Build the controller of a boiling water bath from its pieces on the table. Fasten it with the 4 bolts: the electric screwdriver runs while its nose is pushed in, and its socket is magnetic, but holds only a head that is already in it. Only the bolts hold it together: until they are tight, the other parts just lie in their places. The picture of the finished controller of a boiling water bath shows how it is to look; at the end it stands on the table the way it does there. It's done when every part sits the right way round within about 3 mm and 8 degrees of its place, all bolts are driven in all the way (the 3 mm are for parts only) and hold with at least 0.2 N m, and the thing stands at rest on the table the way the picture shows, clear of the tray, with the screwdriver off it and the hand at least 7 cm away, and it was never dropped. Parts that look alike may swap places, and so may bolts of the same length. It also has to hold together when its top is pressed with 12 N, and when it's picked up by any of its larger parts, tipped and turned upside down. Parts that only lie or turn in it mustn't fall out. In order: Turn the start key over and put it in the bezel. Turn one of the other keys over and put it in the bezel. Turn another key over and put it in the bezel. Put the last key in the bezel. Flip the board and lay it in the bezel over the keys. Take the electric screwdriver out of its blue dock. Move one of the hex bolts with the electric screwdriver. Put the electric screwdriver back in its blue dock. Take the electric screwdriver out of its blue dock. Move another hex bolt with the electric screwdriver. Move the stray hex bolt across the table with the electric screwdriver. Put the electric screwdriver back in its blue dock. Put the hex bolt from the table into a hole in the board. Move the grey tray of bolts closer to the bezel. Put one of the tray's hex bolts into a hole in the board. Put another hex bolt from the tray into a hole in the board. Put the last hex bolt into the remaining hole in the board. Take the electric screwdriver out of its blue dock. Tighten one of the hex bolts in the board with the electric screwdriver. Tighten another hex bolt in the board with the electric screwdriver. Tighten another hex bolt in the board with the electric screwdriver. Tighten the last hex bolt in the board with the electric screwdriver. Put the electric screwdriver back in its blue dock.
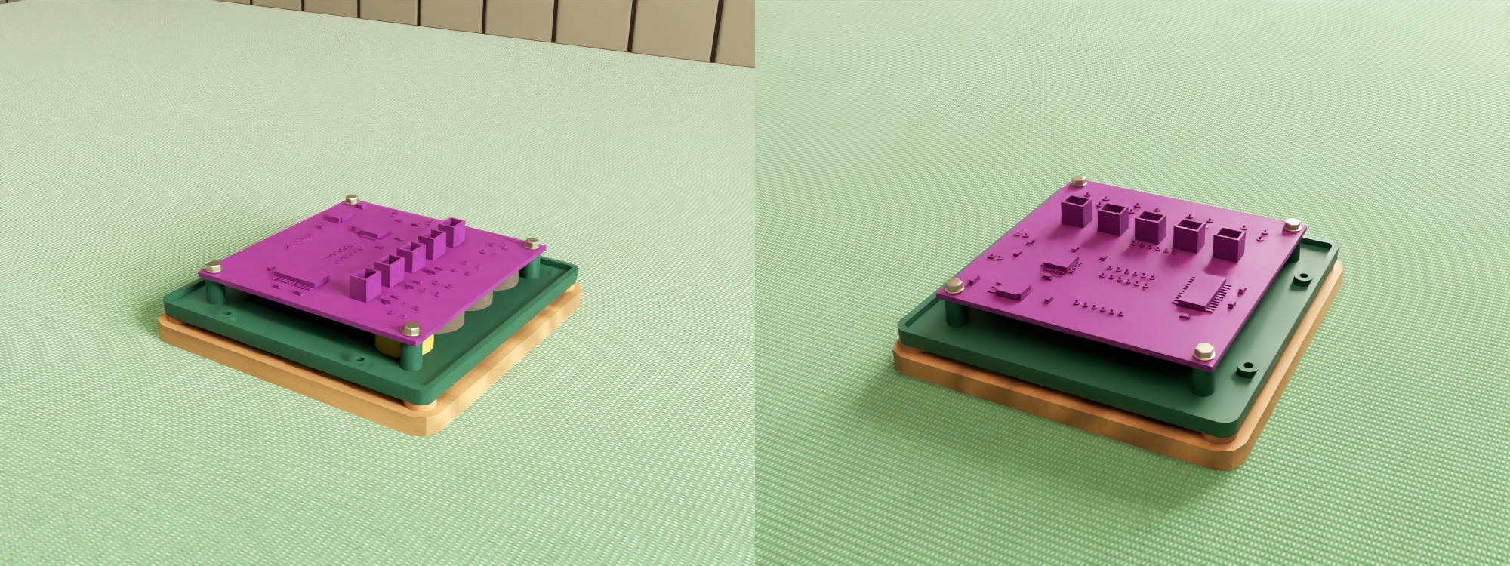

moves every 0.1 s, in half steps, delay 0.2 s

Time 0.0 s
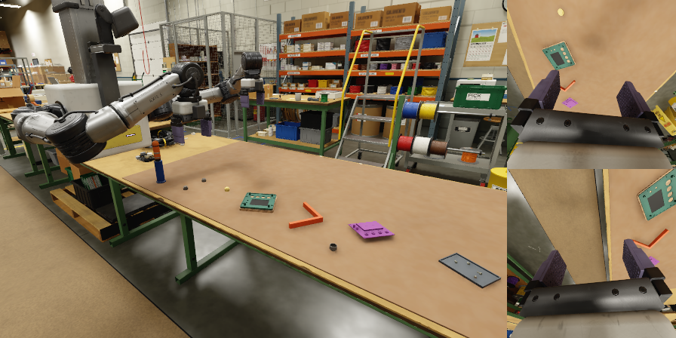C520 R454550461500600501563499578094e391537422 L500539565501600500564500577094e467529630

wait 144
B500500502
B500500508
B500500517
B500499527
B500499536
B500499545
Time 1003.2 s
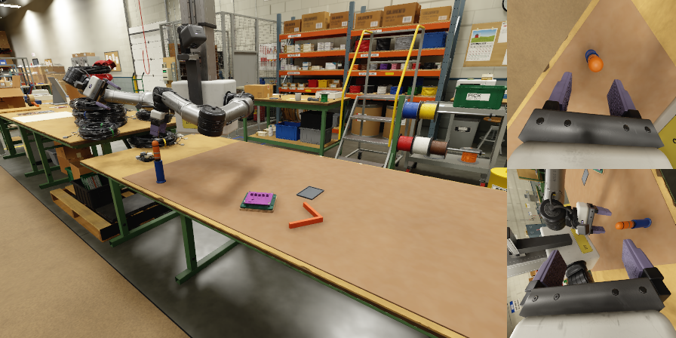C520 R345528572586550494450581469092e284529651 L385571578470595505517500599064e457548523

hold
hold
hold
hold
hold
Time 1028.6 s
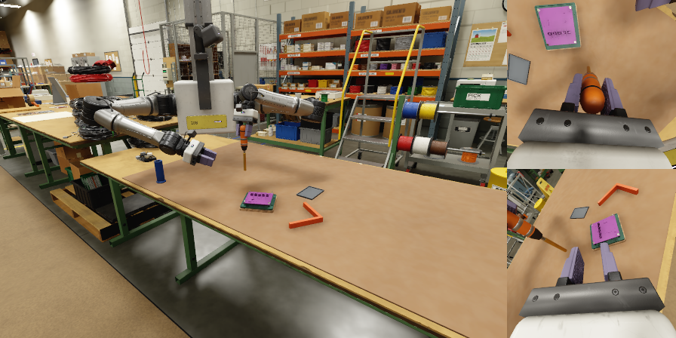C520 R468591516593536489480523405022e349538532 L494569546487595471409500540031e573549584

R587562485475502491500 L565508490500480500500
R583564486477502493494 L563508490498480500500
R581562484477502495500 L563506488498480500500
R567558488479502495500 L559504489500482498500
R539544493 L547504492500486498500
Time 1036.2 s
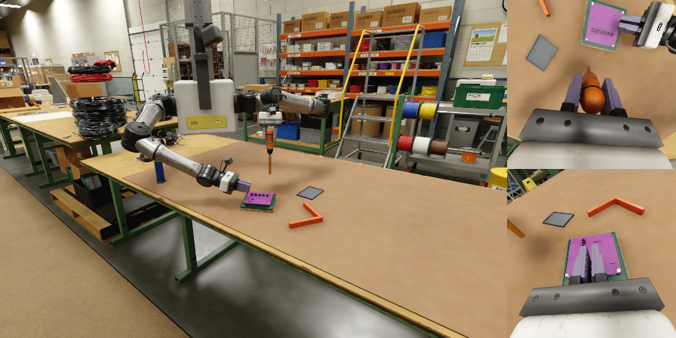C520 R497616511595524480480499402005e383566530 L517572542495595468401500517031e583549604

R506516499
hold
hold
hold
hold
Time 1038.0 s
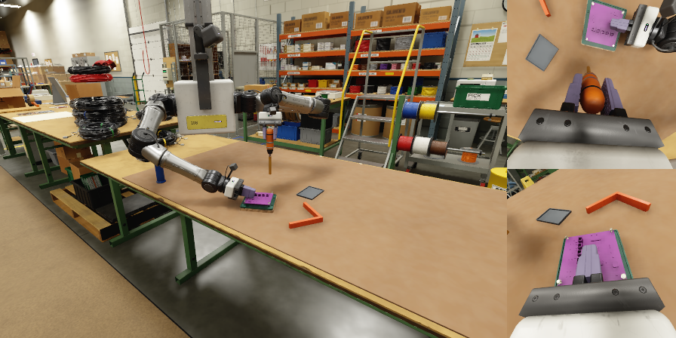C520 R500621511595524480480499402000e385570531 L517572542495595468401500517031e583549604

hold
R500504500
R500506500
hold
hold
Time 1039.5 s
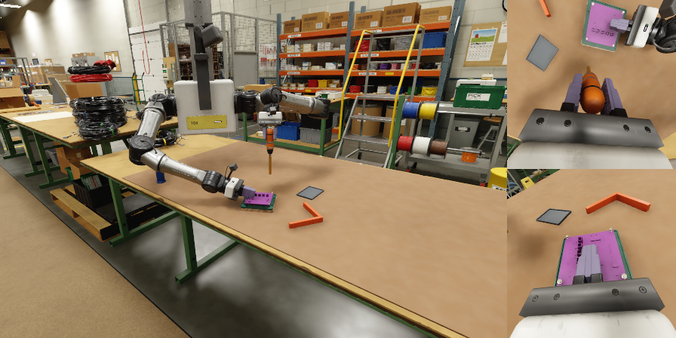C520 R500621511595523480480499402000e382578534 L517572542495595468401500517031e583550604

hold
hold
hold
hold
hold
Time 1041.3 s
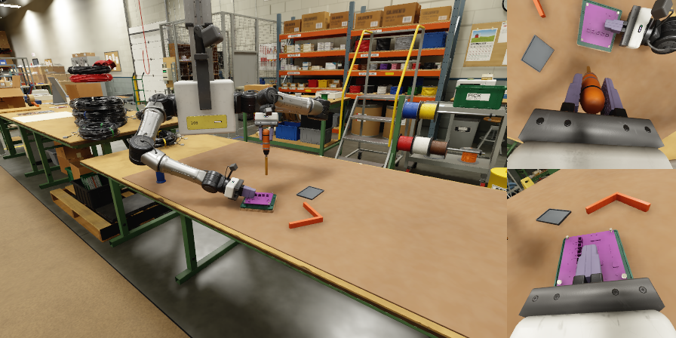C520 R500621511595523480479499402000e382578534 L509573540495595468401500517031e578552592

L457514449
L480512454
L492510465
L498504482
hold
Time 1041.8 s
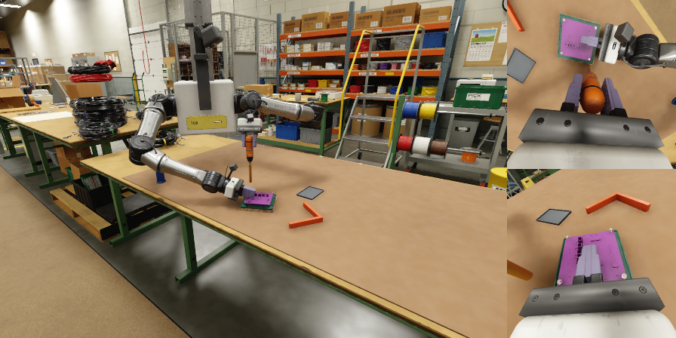C520 R500621511595523480480499402000e382578534 L495577527495595469401500517031e568554578

L500498500
hold
hold
hold
hold
hold
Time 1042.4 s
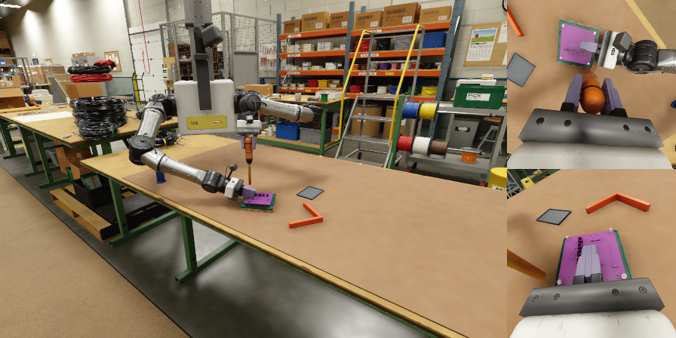C520 R500621511595523480480499402000e382578534 L495578527495595468401500517031e568554578

hold
hold
hold
hold
hold
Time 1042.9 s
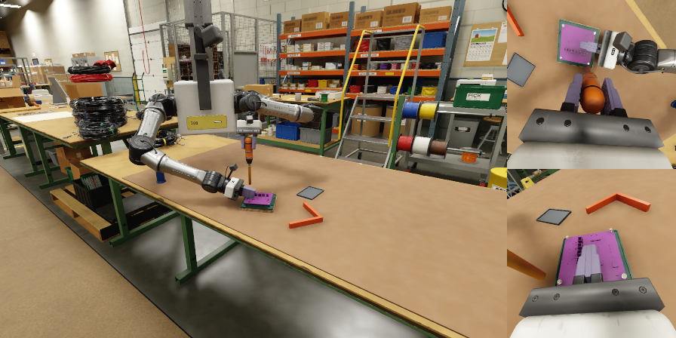C520 R500621511595523480479499402000e382578534 L495578527495595468401500517031e568554578

hold
hold
hold
hold
hold
hold
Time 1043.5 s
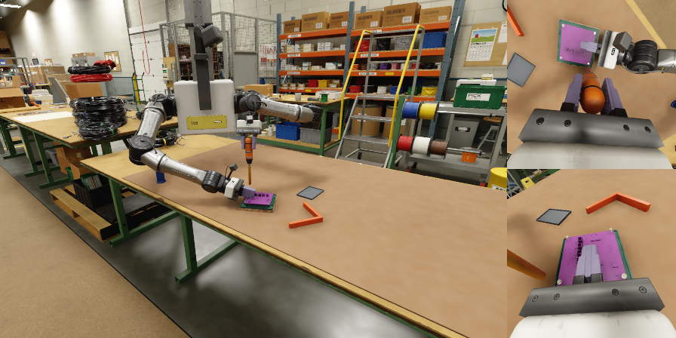C520 R500621511595523480479499402000e382578534 L495578527495595468401500517031e568554578

hold
hold
hold
hold
hold
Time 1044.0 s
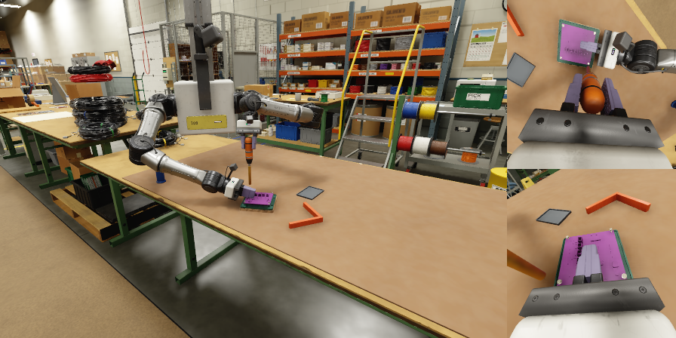C520 R500621511595523480479499402000e382578534 L495578527495595468401500517031e568554578

hold
hold
hold
hold
hold
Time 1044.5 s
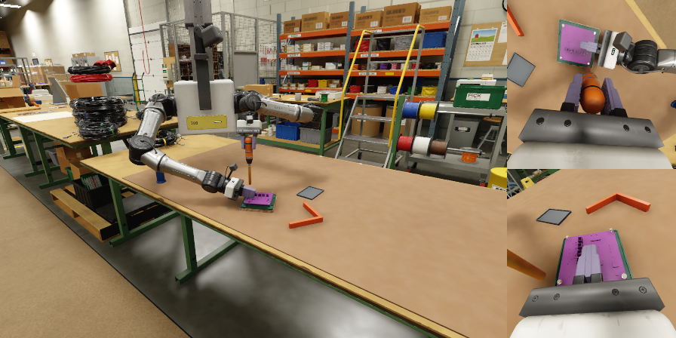C520 R500621511595523480479499402000e382578534 L495578527495595468401500517031e568554578

hold
hold
hold
hold
hold
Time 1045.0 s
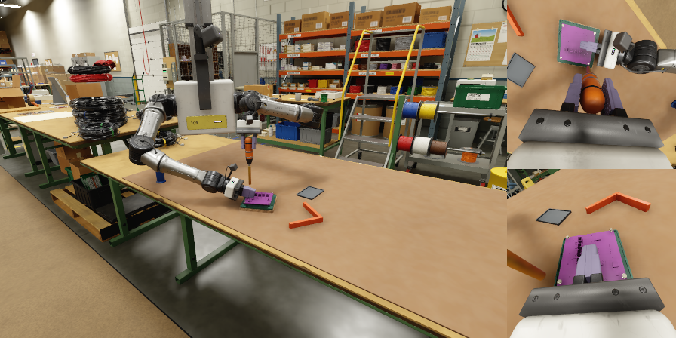C520 R500621511595523480479499402000e382578534 L495578527495595468401500517031e568554578

hold
L500508496
L497522490
L495526491
L497522494
L500514498
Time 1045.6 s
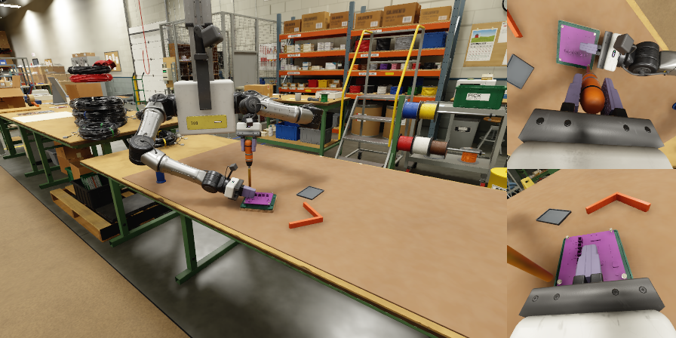C520 R500621511595523480480499402000e382578534 L494582525495595468401500517031e567556577

hold
hold
hold
hold
hold
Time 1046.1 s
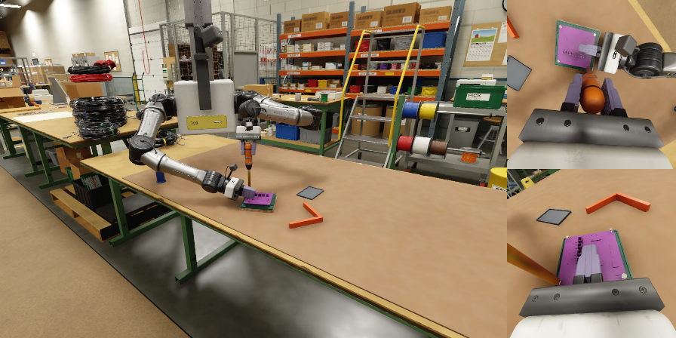C520 R500621511595523480479499402000e382578534 L494583525495595468401500517031e567557577

hold
L500500502
L500506502
L500510500
L500510500
L500512500
R498508500
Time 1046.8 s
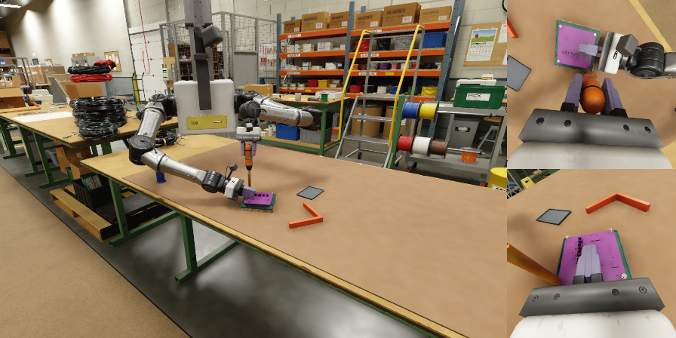C520 R500621511595523480480499402000e382578534 L494584524495595468401500517031e567558578

L498508502
L498510502
hold
L498510502
L498512502
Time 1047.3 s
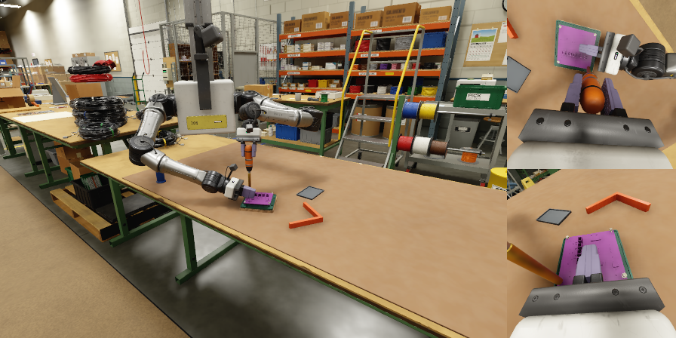C520 R500621510595523480480499402000e382579534 L494585524495594468401500517031e567558578

hold
hold
hold
L498512502
hold
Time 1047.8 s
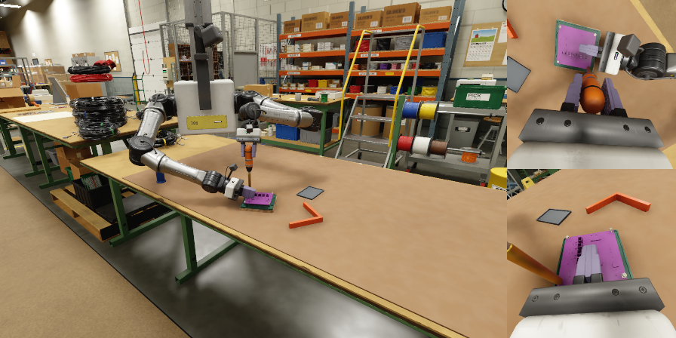C520 R500621510595523480480499402000e382579534 L494586524495594468401500517031e567558578

hold
hold
hold
hold
hold
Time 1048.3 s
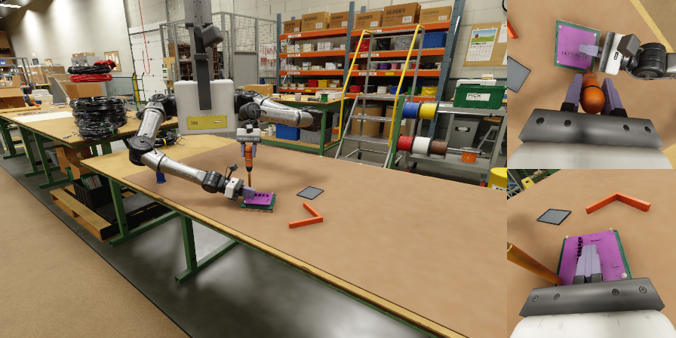C520 R500621510595523480480499402000e382579534 L494586524495594468401500517031e567558578

hold
hold
hold
hold
hold
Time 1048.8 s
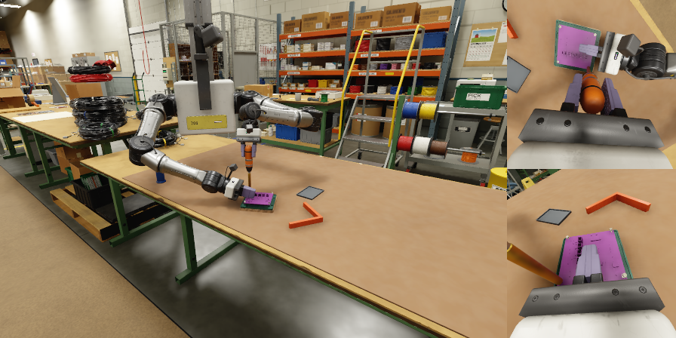C520 R500621510595523480480499402000e382579534 L494586524495594468401500517031e567558578

L498514502
hold
L498512502
hold
hold
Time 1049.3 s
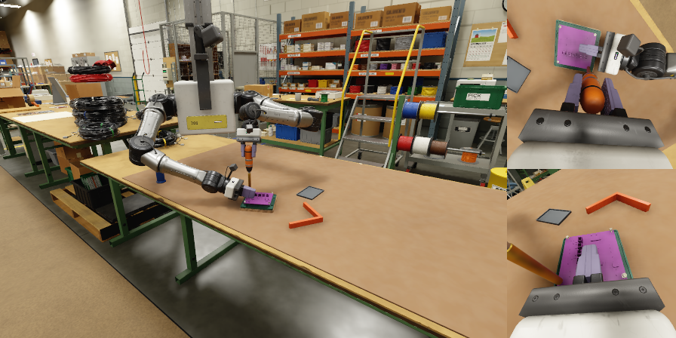C520 R500621510595523480480499402000e382579534 L494586524495594468401500517031e567559578

hold
hold
hold
hold
hold
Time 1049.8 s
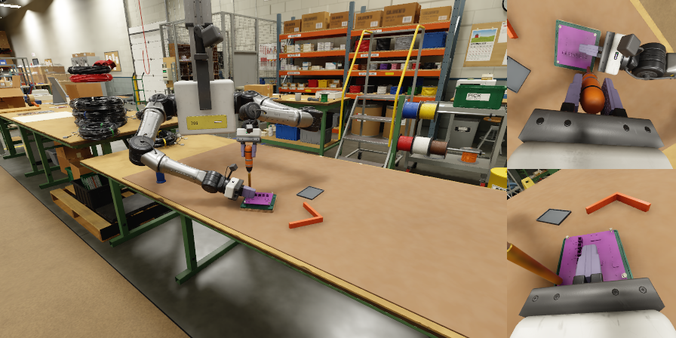C520 R500621510595523480480499402000e382579534 L494586524495594468401500517031e567559578

L498514502
hold
hold
L498512502
hold
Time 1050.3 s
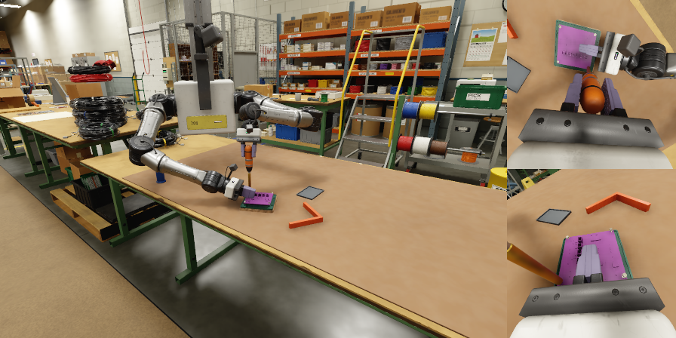C520 R500621510595523480480499402000e382579534 L495586524495594468401500517031e567559578

hold
hold
Le494532501
hold
hold
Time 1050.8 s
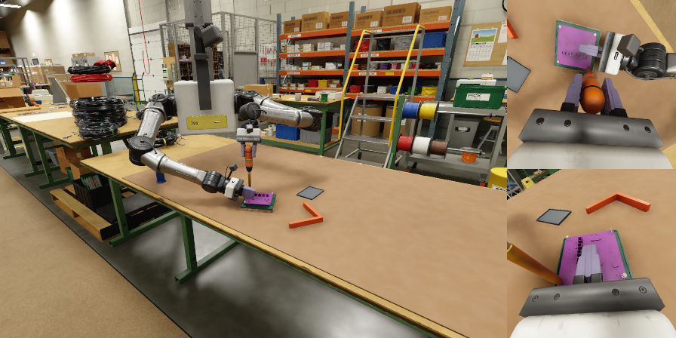C520 R500621510595523480480499402000e382579534 L495586524495594468401500517031e567561578

hold
hold
L498512500
hold
hold
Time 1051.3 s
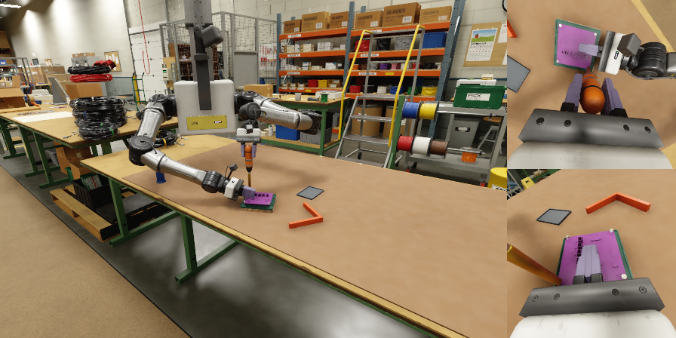C520 R500621510595523480480499402000e382579534 L494586525495595468401500517031e566562578

L500512502
hold
hold
L498512500
hold
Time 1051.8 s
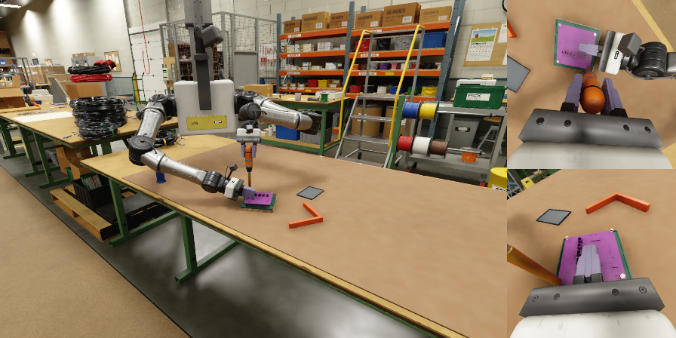C520 R500621510595523480480499402000e382579534 L495586525494595468401500517031e566562578

L498514500
hold
L498512502
hold
R498506502
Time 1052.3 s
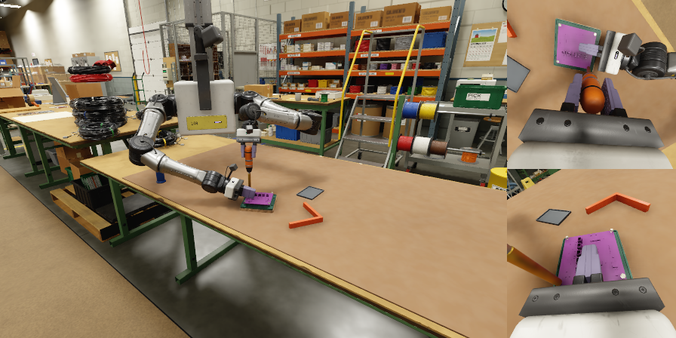C520 R500621510595523480480499402000e382579534 L494586525495595468401500517031e566562578

hold
R500508502
hold
hold
hold
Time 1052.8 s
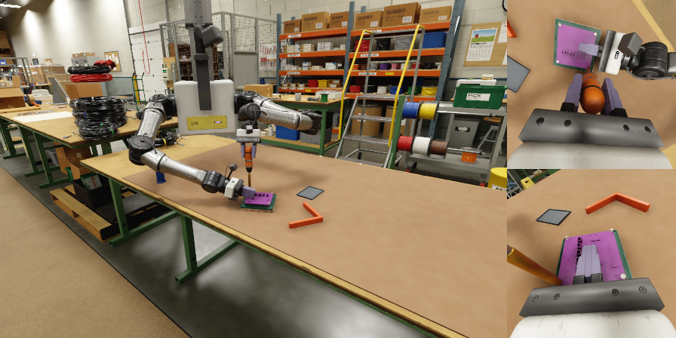C520 R500621510595523480479499402000e382578534 L494586525495595468401500517031e566562578

hold
hold
hold
L500512500
hold
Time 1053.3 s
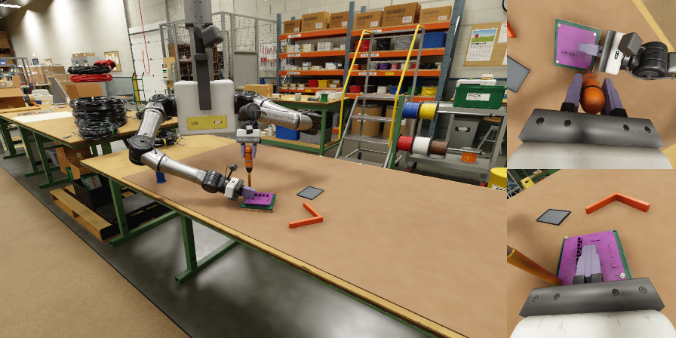C520 R500621510595523480479499402000e382578534 L494587525495595468401500517031e566562578

L498512502
L498512502
hold
hold
L498514502
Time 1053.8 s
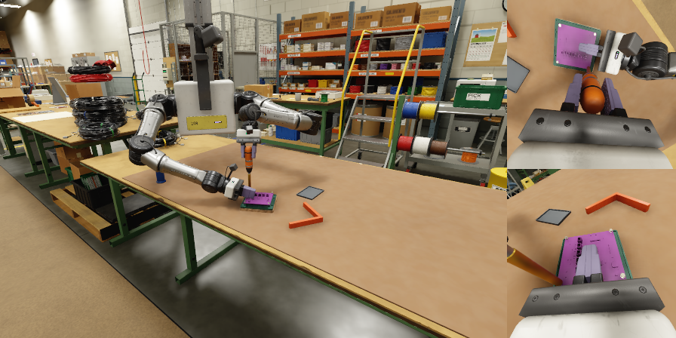C520 R500621510595523480480499402000e382578534 L494587525495595468401500516031e566562578

hold
hold
L498512502
hold
hold
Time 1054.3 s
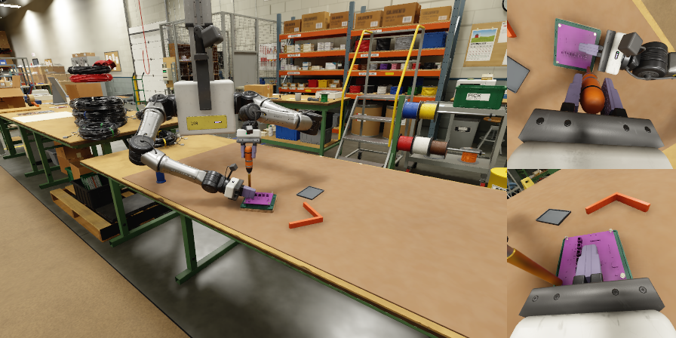C520 R500621510595523480480499402000e382578534 L494587525495595468401500517031e566562578

hold
hold
hold
hold
hold
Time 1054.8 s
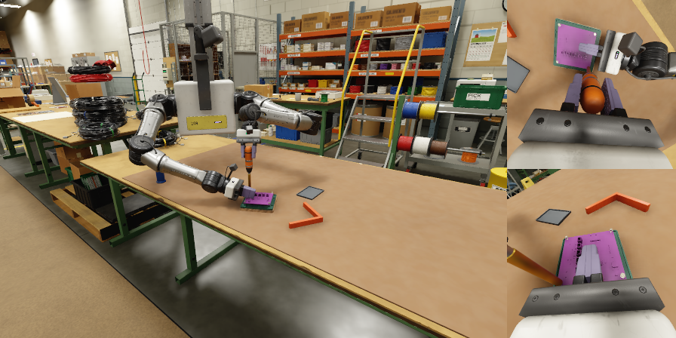C520 R500621510595523480480499402000e382578534 L494587525495595468401500517031e566562578

hold
hold
hold
hold
L500506500
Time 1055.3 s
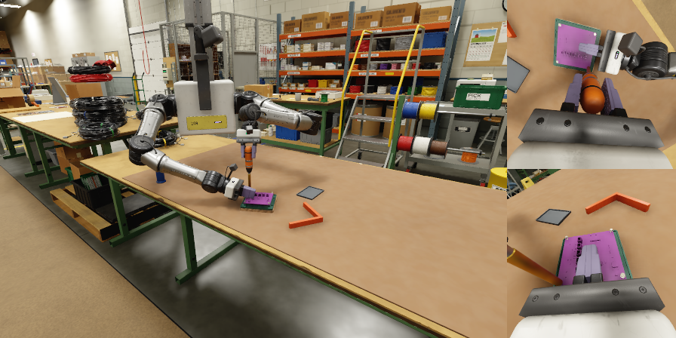C520 R500621510595523480480499402000e382578534 L494587525495595468401500517031e566562578

L498498500
L498488502
L498480502
L500468502
L500464500
